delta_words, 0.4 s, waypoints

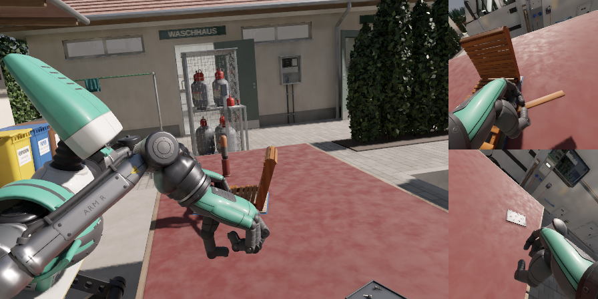R -5 288 454, 0 100 1, 99 0 13, 13, tips 17 28 106, 17 67 108, 6 43 74, -10 40 66, -21 39 59. L -55 413 982, 13 94 -31, -94 1 -35, 2, tips 18 -34 107, 19 -57 109, 6 -44 66, -10 -41 59, -21 -41 54. Base. Camera 481, -2 22 97, 100 9 0

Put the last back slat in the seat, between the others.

R right 0 tipaway 0 open 1i500500500m500500500r500500499l500500500 L left 34 up 8 away 140 tipaway 1 cw 25 tipleft 1 close 2t500496498i501505498m500500500r500500500l500500500 B500500500
